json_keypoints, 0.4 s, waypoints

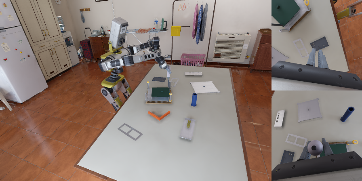R 569 85 232, 49 28 -82, 50 -87 0, 35. L 369 232 272, -1 0 -100, -87 50 1, 11. Base. Camera 1033 -1212 873, -48 71 -52, 86 51 -9
{"right": {"points": [509.6, 51.3, 330.7, 555.4, 108.8, 232.0, 582.5, 61.6, 232.1]}, "left": {"points": [369.9, 231.7, 391.9, 355.7, 239.4, 272.0, 382.3, 224.0, 271.8]}, "base": [0.0, 0.0, 0.000]}

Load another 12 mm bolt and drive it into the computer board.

{"right": {"points": [508.4, 50.7, 325.2, 559.1, 99.7, 226.6, 576.3, 69.7, 226.6]}, "left": {"points": [369.8, 231.9, 392.0, 355.5, 239.4, 272.1, 382.2, 224.0, 271.9]}}
